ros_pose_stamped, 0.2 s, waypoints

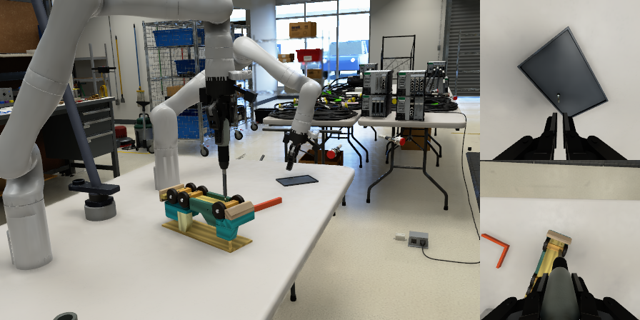R 507 -74 313, -1 0 -100, 2 -100 0, 35. L 492 575 69, -28 -3 -96, 10 -100 0, 8. Camera 990 -1062 509, -39 89 -24, 92 39 -4
right_pose: {position: {x: 0.5074, y: -0.0740, z: 0.3129}, orientation: {x: -1.000, y: -0.010, z: 0.007, w: 0.001}}
right_gripper: {position: 0.0347}
left_pose: {position: {x: 0.4919, y: 0.5752, z: 0.0685}, orientation: {x: 0.989, y: 0.047, z: -0.140, w: 0.006}}
left_gripper: {position: 0.0080}

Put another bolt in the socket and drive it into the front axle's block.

right_pose: {position: {x: 0.5073, y: -0.0741, z: 0.3139}, orientation: {x: -1.000, y: -0.011, z: 0.007, w: 0.001}}
right_gripper: {position: 0.0254}
left_pose: {position: {x: 0.4918, y: 0.5754, z: 0.0686}, orientation: {x: 0.989, y: 0.047, z: -0.141, w: 0.006}}
left_gripper: {position: 0.0090}
